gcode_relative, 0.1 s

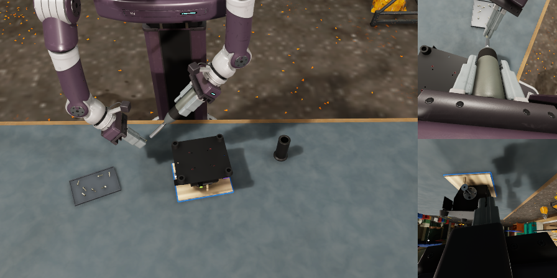R 434 -87 125, 7 65 -76, -98 -12 -19, 2. L 392 49 243, 21 -69 -70, -95 -30 1, 36. Base. Camera 1145 117 1101, -59 1 -81, 2 100 -1

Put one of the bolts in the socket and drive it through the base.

T1 G91 G1 X0.0 Y0.0 Z0.0 A0.0 B0.0 C0.0 S0.4
T2 G91 G1 X1.8 Y-3.8 Z-3.0 A0.0 B0.0 C0.0 S25.9
